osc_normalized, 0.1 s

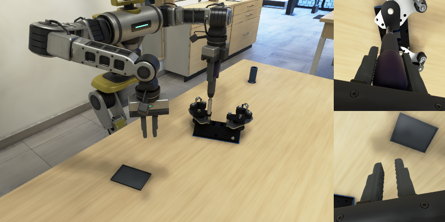R 468 -340 180, 0 0 -100, -65 -76 0, 18. L 478 -4 257, 0 0 -100, -1 100 0, 35. Base. Camera 919 -796 638, -55 66 -51, 77 64 0

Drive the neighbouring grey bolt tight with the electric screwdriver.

[0.000, 0.000, 0.000, 0.000, 0.000, 0.000, 0.66, -0.002, -0.002, -0.006, 0.000, 0.000, 0.000, 0.55, 0.000, 0.000, 0.000]
